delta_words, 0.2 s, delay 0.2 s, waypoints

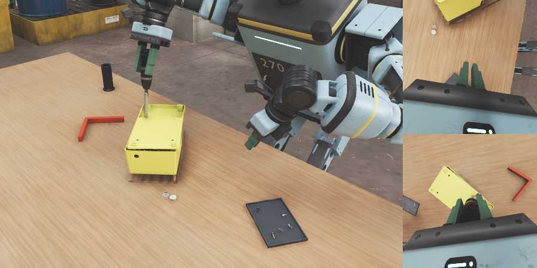R -160 398 1032, -23 91 -35, -77 5 64, 32. L 124 502 813, -36 86 36, 71 0 70, 8. Base. Camera 656, 0 51 86, 100 0 0

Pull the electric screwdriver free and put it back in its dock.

R left 2 near 2 tipnear 1 ccw 9 close 32 L right 0 ccw 1 open 1 B500500500
